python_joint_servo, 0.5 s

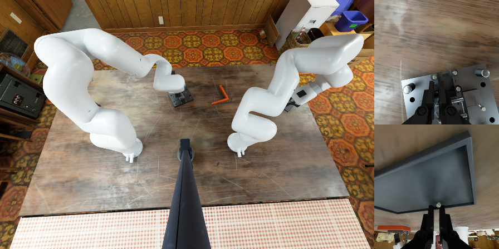R joints -24 51 -48 94 36 90 168, 305 -704 33, -16 55 -82, -96 -29 0, 8. L joints 9 15 32 136 -72 31 114, 437 48 55, 47 9 -88, 18 -98 0, 6. Camera -104 -3 782, 36 -2 -93, -5 -100 0
right.servo_j([-0.410, 0.884, -0.837, 1.649, 0.632, 1.564, 2.940])
right.gripper.move(0.008)
left.servo_j([0.158, 0.267, 0.564, 2.378, -1.264, 0.548, 1.993])
left.gripper.move(0.006)

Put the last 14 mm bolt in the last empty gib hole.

right.servo_j([-0.412, 0.888, -0.834, 1.650, 0.635, 1.560, 2.939])
right.gripper.move(0.009)
left.servo_j([0.160, 0.277, 0.564, 2.370, -1.263, 0.552, 1.989])
left.gripper.move(0.000)
